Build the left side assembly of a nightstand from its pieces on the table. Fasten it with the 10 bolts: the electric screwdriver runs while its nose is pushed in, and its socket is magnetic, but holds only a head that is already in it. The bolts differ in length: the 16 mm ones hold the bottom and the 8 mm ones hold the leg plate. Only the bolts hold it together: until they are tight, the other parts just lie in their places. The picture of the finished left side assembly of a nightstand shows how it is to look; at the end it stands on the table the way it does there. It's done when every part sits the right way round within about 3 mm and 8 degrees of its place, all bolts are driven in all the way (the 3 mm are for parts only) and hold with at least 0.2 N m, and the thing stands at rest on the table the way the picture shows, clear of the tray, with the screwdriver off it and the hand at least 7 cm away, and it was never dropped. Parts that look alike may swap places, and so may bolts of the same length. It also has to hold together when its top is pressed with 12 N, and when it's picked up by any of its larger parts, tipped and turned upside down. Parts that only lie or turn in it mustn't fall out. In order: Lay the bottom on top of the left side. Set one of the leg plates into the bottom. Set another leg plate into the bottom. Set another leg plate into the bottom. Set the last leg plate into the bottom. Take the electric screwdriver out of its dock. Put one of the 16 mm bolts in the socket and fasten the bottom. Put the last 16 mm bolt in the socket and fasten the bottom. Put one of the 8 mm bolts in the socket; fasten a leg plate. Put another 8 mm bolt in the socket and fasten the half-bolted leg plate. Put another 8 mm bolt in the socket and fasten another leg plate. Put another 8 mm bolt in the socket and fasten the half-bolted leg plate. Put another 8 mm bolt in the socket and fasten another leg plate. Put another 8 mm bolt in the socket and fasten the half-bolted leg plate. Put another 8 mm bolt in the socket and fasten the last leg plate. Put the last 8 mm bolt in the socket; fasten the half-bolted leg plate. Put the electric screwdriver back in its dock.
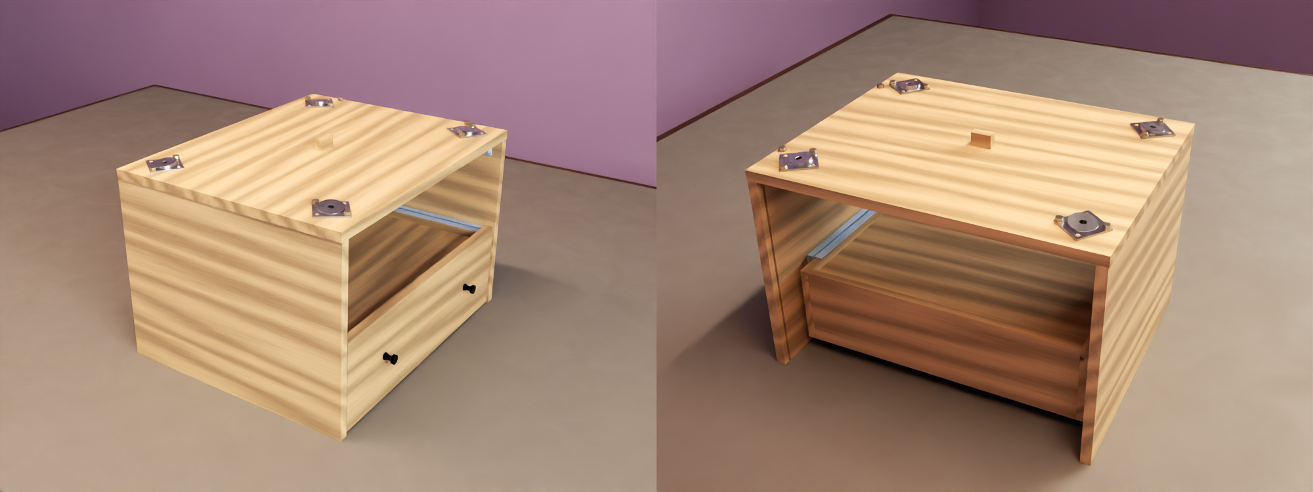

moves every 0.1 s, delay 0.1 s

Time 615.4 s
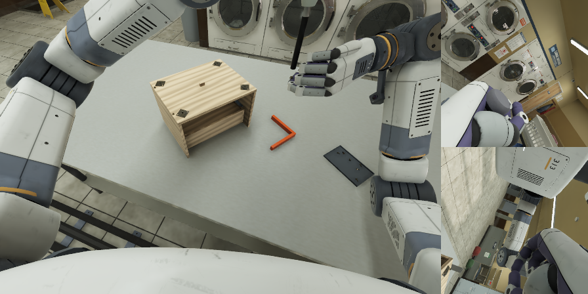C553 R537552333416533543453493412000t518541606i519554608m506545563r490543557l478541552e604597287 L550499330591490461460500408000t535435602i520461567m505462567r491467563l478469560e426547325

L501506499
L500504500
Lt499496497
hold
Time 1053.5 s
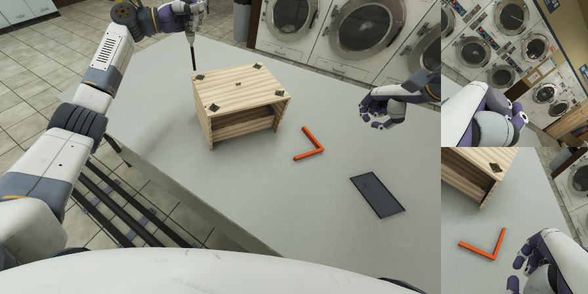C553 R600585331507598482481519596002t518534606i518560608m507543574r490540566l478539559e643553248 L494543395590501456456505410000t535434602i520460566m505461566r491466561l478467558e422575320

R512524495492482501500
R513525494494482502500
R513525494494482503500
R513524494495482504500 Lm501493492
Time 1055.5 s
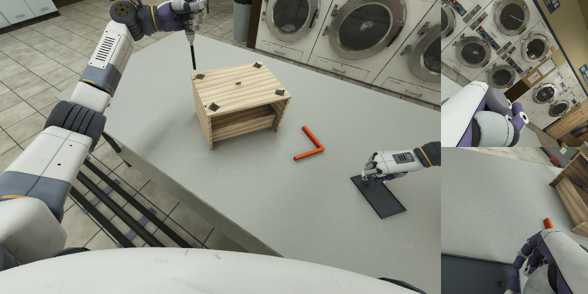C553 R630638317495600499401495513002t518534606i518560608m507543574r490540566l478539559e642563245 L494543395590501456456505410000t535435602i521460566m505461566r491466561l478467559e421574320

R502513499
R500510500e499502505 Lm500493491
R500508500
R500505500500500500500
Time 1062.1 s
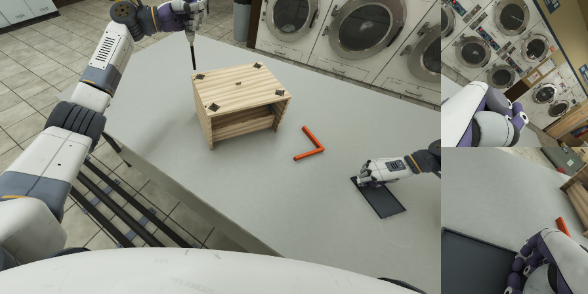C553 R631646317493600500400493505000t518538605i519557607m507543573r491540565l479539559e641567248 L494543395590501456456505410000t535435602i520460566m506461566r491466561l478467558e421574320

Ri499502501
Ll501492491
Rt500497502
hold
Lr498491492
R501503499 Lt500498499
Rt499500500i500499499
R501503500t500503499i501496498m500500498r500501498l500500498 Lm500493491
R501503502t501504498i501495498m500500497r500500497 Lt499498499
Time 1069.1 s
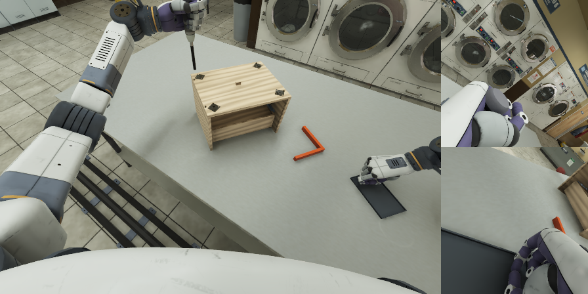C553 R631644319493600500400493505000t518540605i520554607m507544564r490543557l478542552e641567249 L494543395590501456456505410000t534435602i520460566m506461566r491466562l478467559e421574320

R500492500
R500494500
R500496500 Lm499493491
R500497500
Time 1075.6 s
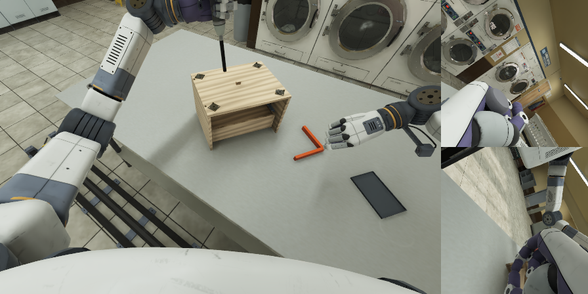C553 R578602331451582531421474444000t519540606i519553607m507544564r490543557l478542552e639566256 L513523363571486431432508427000t534435602i520460566m505461566r491465562l478467558e425579319

R458473511512487508500 L516484474499508497500
R458473511512487509500e485508530 L516484473498508497500
R458473511512486509500 L516484473498507497500m501493491
R458473511512487509500 L516487474499507497500
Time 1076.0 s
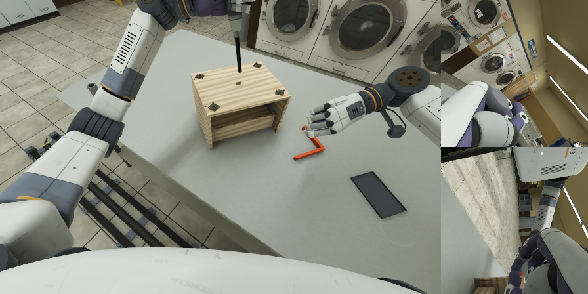C553 R560591336436569533437476426000t519540606i519553607m507544564r490543557l478542552e634571267 L519516351562480424424510436000t534435602i520460566m505461566r490466561l478467558e430579320

R458474511511487508500 L514491477499506497500e510502501
R459474511511487508500 L513495480499505497500r500490492
R461475511511488508500e475502533 L511500483500504498500l500492491
R466479510509490507500 L510505487500503499500
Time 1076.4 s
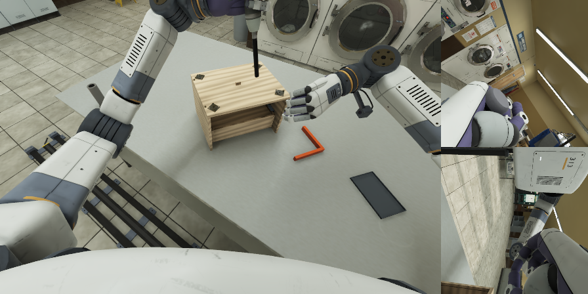C553 R541580341422556529455483412000t519540606i519553608m507544564r490543557l478542552e624574282 L525513341554476419419512442000t534435602i520460566m506461566r490466561l478467558e434581320

R476485507507493505500 L507509492m500493491
R486491504504496503500 L505511495500501500500
R494496501502498502500 L503511497
L503511497
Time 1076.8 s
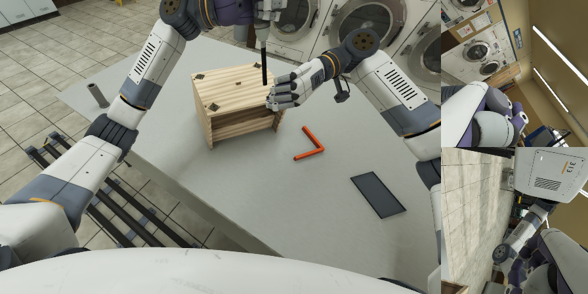C553 R530572343415547525467490406000t519540606i519553608m507544564r490543557l478542552e617574291 L528516337551475418418513445000t534435602i520460566m506461566r491466561l478467559e437584319

L502509498501500500500m499493491
L502507498
hold
hold
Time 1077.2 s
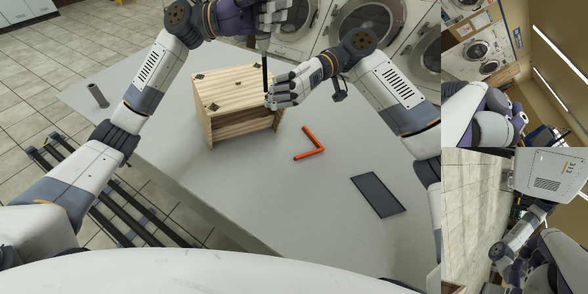C553 R530572344415546525467490406000t519540606i519553608m507544564r490543557l478542552e616574291 L529520337551475418418513445000t534435602i520460566m505461566r491466561l478467559e437587318

hold
hold
Lr498491493
Ll500493491
hold
hold
Lm500493491
hold
Lr500491492
hold
Lm501493491
hold
hold
hold
hold
hold
Ll501492490
hold
Lm500493491
hold
hold
Lm499493491
Lr499490493
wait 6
Ll500493491
hold
Lm500493491
hold
hold
hold
hold
hold
Lm501493491
Lr499491492
hold
hold
hold
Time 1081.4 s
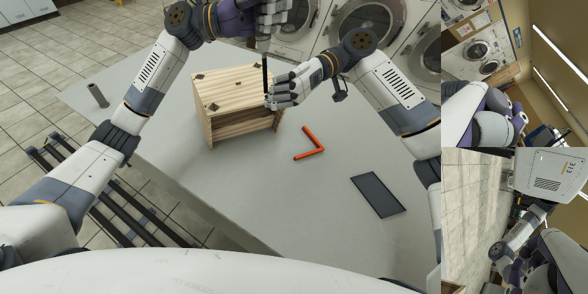C553 R530572344415546525467490406000t519540606i519553608m507544564r490543557l478542552e616574291 L529520337551475418418513445000t534435602i520460566m506461566r491466561l478467558e437587318

hold
Lm500493491
Ll501492491
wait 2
L500500499501501500500m499493491
L499500499501506500500
L499500499502511501500
L499500499503514501500
L499500499503516501500
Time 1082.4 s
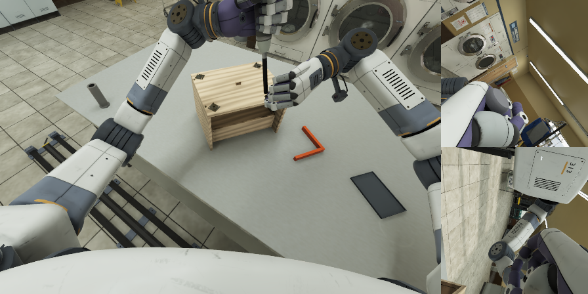C553 R530572344415546525467490406000t519540606i519553608m507544564r490543557l478542552e617574291 L529520336544476414414514452000t534435602i520460566m505461566r491466561l478467559e440586319

L499500498503515500500e517485507
R500499500 L499500498502513500500l500493491
hold
hold
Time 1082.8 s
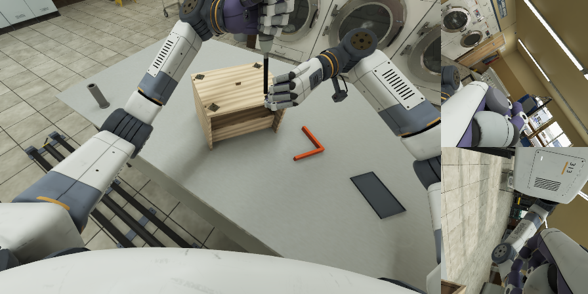C553 R530572344415546525467490406000t519540606i519553608m507544564r490543557l478542552e616575291 L527521335525479406405514471000t534435602i520460566m505461566r491466561l478467559e446581321

L499499500501500500500
Lm500493491
hold
hold
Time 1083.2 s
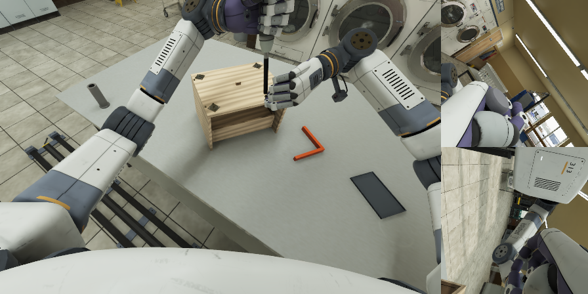C553 R530572344415546525467490406000t519540606i519553608m507544564r490543557l478542552e616575291 L527521335524479405405514473000t534435602i520460566m505461566r491466561l478467558e447580322

Lm501493491
hold
hold
hold
hold
hold
hold
Lm500493491
hold
hold
hold
hold
Lm499493491
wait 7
Lm500493491
L501502500r498490493
L501503500
L501504499
Lm501493491
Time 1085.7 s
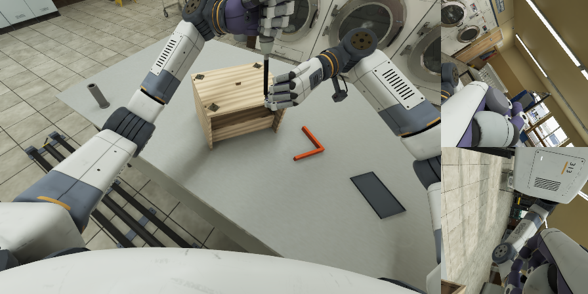C553 R530572344415546525467490406000t519540606i519553608m507544564r490543557l478542552e616575291 L527522336524479405405514473000t534435602i520460566m505461566r490466562l478467558e447580322

L500501499
L500501499r499491492
hold
hold
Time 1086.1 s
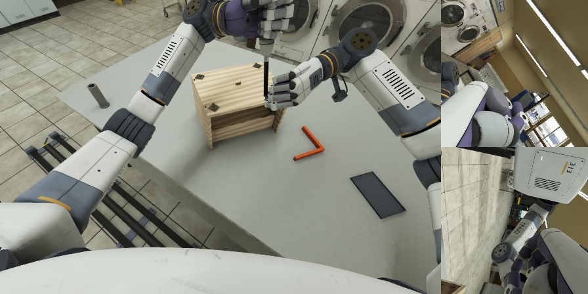C553 R530572344415546525467490406000t519541606i519553608m507544564r490543557l478542552e616575291 L527523335524479405405515473000t534435602i520460566m506461566r490466561l478467558e447581321

R500500500500496501500 L500500500r500490493
R500500500499491502500
R500500501499488502500 L500500500
R500500501499490501500 Lm500494491
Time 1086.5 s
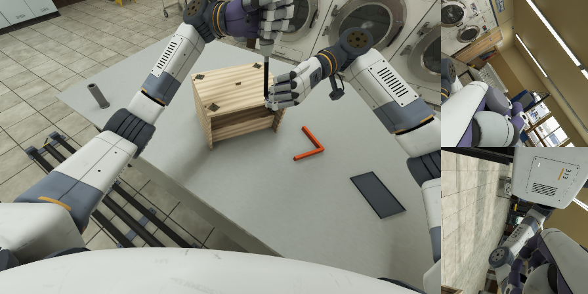C553 R530572343412544517475488404000t519540606i519553608m507544564r490543557l478542552e614575293 L527523335524479405405515473000t534435602i520460566m506461566r491465562l478467558e447581321

R500500500499498500500 L500500500r499491492
R500499499500506499500e509497494
R500499498502511498500 L501500498
R500499498502513497500 Lm499493491l501492491
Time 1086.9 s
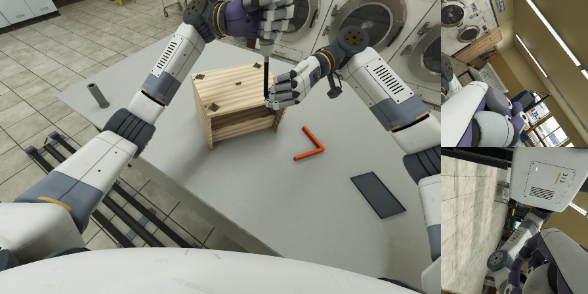C553 R530572343412545517475488404000t519540606i519553608m507544564r490543557l478542552e613574294 L528523335524479405405514473000t534435602i520460566m506461566r491466561l478467558e447581321

R500500499501512498500t500504498
R500500500501508499500 L499500500
R500500500500502500500
R501499500500496501500 L500500500
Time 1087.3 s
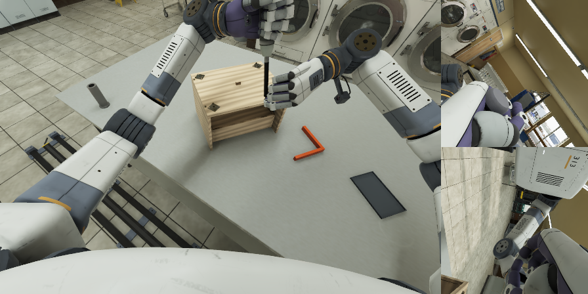C553 R530572344417547530462491408000t519541606i519553608m507544564r490543557l478542552e618574289 L528523335524479405405515473000t534435602i520460566m505461566r491466561l478467559e447581321

hold
R500499500500498500500
L500499500
L499497500m500493491
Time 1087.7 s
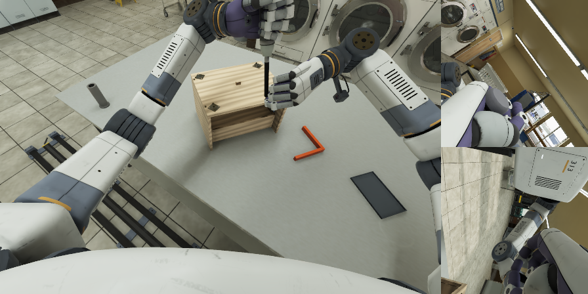C553 R530572344415546526466490407000t519541606i519553608m507544564r490543557l478542552e617574290 L528523335524479405405515473000t534435602i520460566m505461566r491466561l478467559e447581321

L499496501
L499494501l500493491
L499493501i501493492
L499493500
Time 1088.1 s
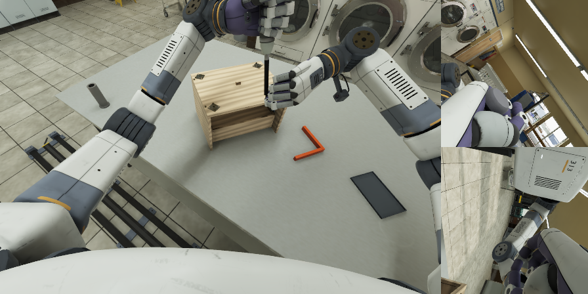C553 R530572344415546526466490407000t518541605i519553607m507544564r490543557l478542552e617574290 L527521335524479405405515473000t534435602i520460566m505461566r491466561l478467559e448581321

R500501500 Lm501493491
hold
R500500500
hold
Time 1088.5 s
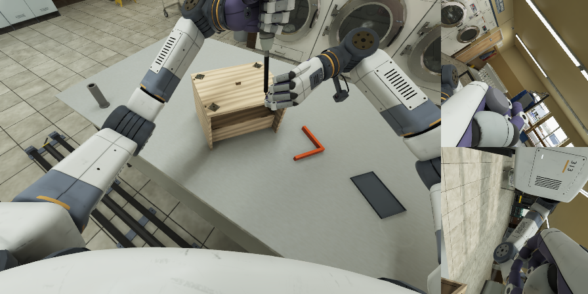C553 R530572344415546526466490407000t518541605i519553607m507544564r490543557l478542552e617574290 L527520336524479405405514473000t534435602i520460566m506461566r491466561l478467559e448579322

R500499499 Li501493491
Lr498491493
hold
Lm500494491
hold
hold
Lr499491492
Lm499494491
hold
Lr500490492
Ll500493490
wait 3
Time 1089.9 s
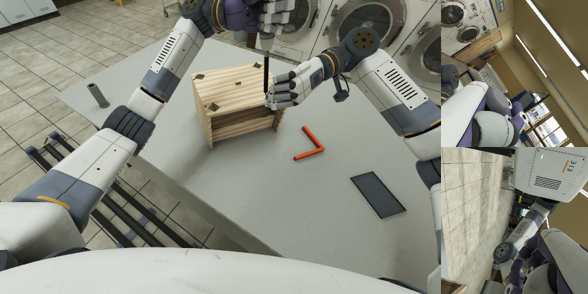C553 R530572343415546526466490407000t518541605i519553607m507544564r490543557l478542552e617574290 L527520336524479405405514473000t534435602i521460566m505461566r491466561l477467558e448579322

Lm500493491
Lt500499499l501492491
hold
hold
Lm501493491
hold
Li500494491
hold
hold
Lt499498499r498491493
Lm500493491
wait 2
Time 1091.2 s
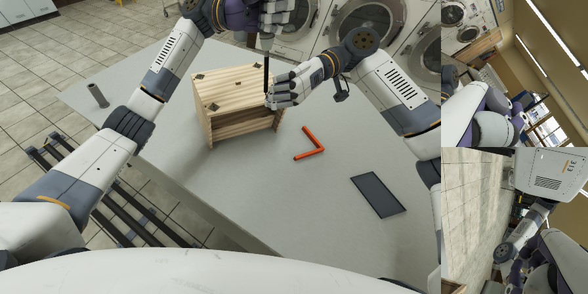C553 R530572343415546526466490407000t518541605i519553607m507544564r490543557l478542552e617574290 L527520336524479405405514473000t535435602i520460566m506461566r490466561l478467558e448579322

hold
hold
Lm499493491
Lr500490492
Li501494491l500493491
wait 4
Lt500498499m500493491
R501499500t500503499 L500499500
R506496498t500501499i500499499m500500502r500499502l501499501 L499494501
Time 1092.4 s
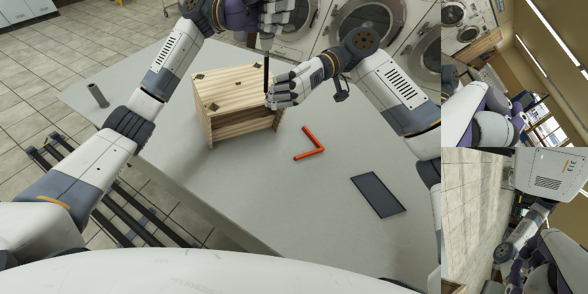C553 R530572343415546526466490407000t518541605i519553607m507544564r490543557l478542552e617574290 L527520336524479405405514473000t535435602i520460566m505461566r491466561l478467558e448579322

R512494496499501500500t499496500i499504500m500500506r500500504l501498505 L497490505501499500500
R519493494497504498500t500493501i499507501m499501508r500499504l500499504 L492492515501495501500m501493491
R523494494494508497500t500493501m500500504r500498507l500499506 L487499526502490503500
R523496495491512495500t500496501m500498504 L482508537502485504500
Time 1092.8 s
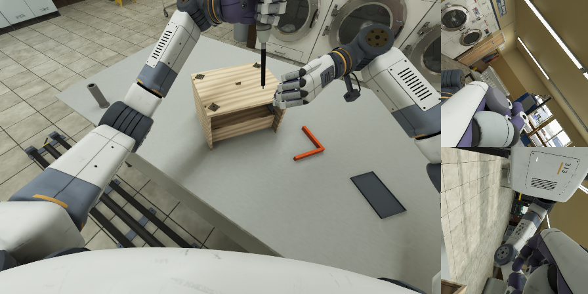C553 R536569342417549528462488408000t518537606i519558608m506545570r490542561l478540556e620573288 L525518340528480406406514469000t535435602i520460566m506461566r491466561l478467558e447577323

R521499496489514494500i500501500m500499504 L480513543503483504500
R520500496489514494500e519488479 L480516545503482505500r498491492
R520501495489515495500 L480516544503482505500
R521500495489515495500 L480517544503482505500e480493499
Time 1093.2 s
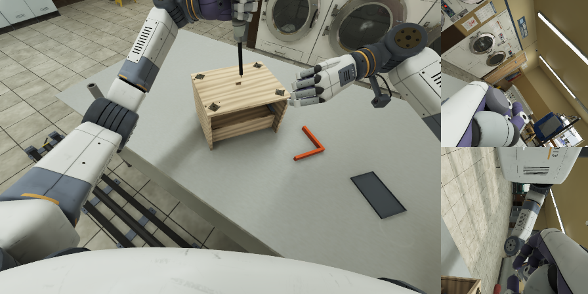C553 R545569340428560536443479420002t518534606i519560608m506543574r490540566l479539559e628569279 L518523358551486415416509447000t535435602i520460566m506461566r490466561l478467558e439574323

R521500496488515494500 L481516544503482505500m500493491
R521500497488515494500 L480516545502481505500
R520500497489515494500 L480516543502482505500l501492491
R520500497489515494500 L480516543503482505500
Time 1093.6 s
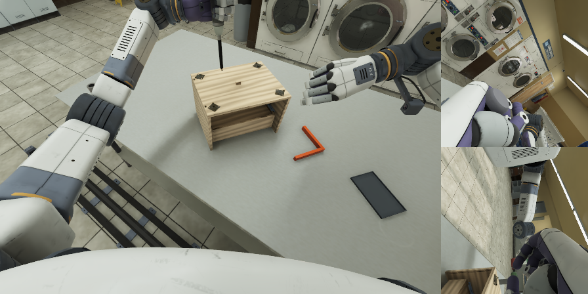C553 R555570339442571539426472439002t518534607i519560608m506544574r490540566l479539559e634565271 L510531378572492431432506427000t535435602i520460566m506461566r490466561l478467558e432572323

R520500496489515494500 L482515542503482505500m499493491r500490493
R520500496489515494500 L484517537502483504500
R520500497489515494500 L487518529502487504500
R520500497488515494500 L491520519502491503500
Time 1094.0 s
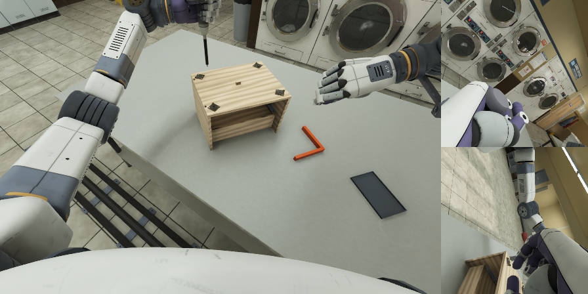C553 R564570338457582538412472462002t518534607i519560608m506544574r490540566l479539559e638560264 L503538395587499450451505413000t535435602i520460566m505461566r491466561l478467558e430570323

R520500497488515494500 L496520511501495502500e496505498
R521499497489515494500e505488488 L499518504
R521500498489516494500 L500514501
R520500498489515494500 L500507499
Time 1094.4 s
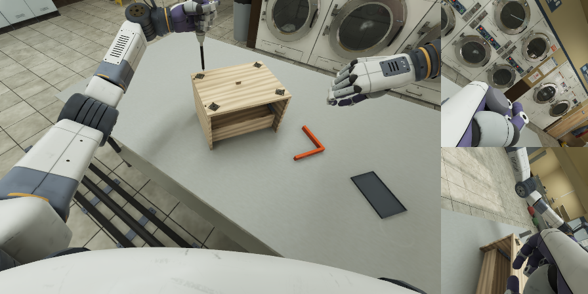C553 R573571336472591531404475487002t518534607i519560608m506544574r490540566l479539559e640556258 L501546399590501456456505410000t535435602i520460566m505461566r491466561l478467558e429572322

R520501497489515494500 Lm500493491l500493491
R520500498489515494500
R520501498488515494500 Lt499498498
R520501498488515494500 Li501494490
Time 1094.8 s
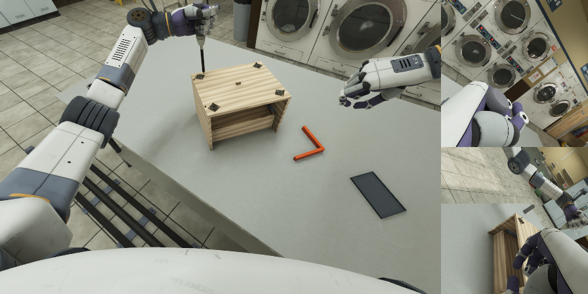C553 R582571335486597520402483512002t518534607i519560608m506544574r490540566l479539559e642553255 L502548399590501456456505410000t535435602i520460566m505461566r491466561l478467558e429573322

R521501498489515494500 Lr499491492
R520501498489514494500 Lt499498499
R518501499490513494500
R513500499493510495500 Lm501493491
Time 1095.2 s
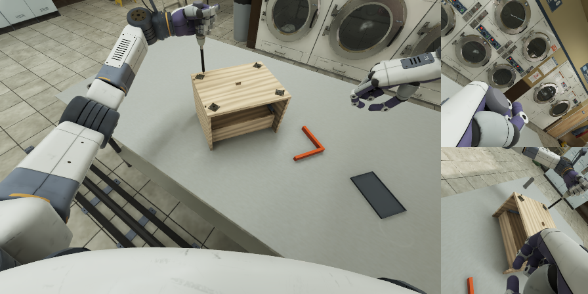C553 R591572334497600505406495534002t518534607i519560608m506544574r490540566l479539559e642551254 L502548399590501456456505410000t534435601i520460565m505461566r491466561l478467558e429573322

R508500499496506497500
R504500499498503499500
Li501493491
hold
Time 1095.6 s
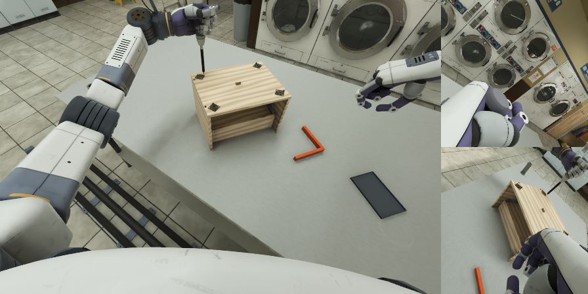C553 R594572334500600500409500542002t518534607i519560608m506544574r490540566l479539559e642551254 L502548399590501456456505410000t534435602i521460565m506461566r491466561l478467558e429573322

hold
Lm500493491
hold
Lr498490493
Lm499493491
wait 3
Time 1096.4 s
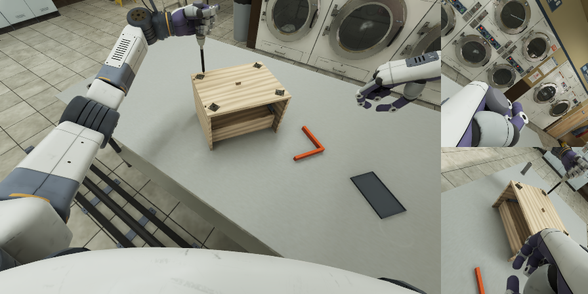C553 R594572334500600500409500542002t518534607i519560608m506544574r490540566l479539559e642551254 L502548399590501456456505410000t534435602i521460565m505461566r490466561l478467558e429573322

Lr499490493
hold
hold
Lt500498499r500491492
hold
Lm500493491
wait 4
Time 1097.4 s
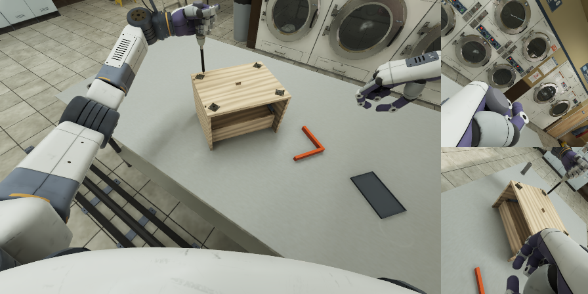C553 R594572334500600500409500542002t518534607i519560608m506544574r490540566l479539559e642551254 L502548399590501456456505410000t535435602i521460565m505461566r491466561l478467558e429573322

hold
Lm501493491
hold
Lr499490493
Li500493492l501492491
hold
hold
Lt499498499m500493491
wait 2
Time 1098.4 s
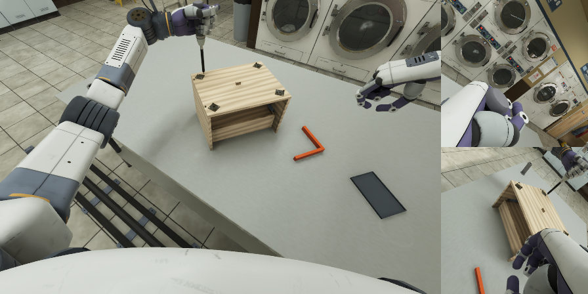C553 R594572334500600500409500542002t518534607i519560608m506544574r490540566l479539559e642551254 L502548399590501456456505410000t534435602i520459566m506461566r491465562l478467559e429573322

Lm499494491
hold
Ll500493491
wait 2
L500500499i501494491
L500502499
L500503499r498491492
L500503499
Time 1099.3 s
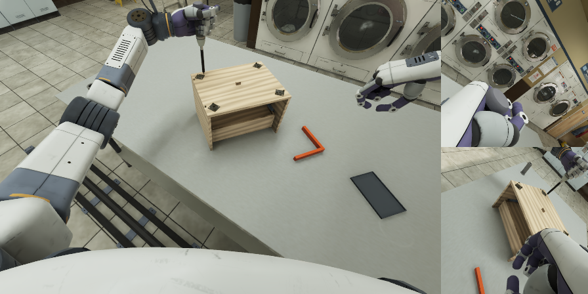C553 R594572334500600500409500542002t518534607i519560608m506544574r490540566l479539559e642551254 L502548399590501456456505410000t534435602i520460566m505461566r491465562l478467559e429573322

L500503499
L500503500m500493491
L501502500
L501502500
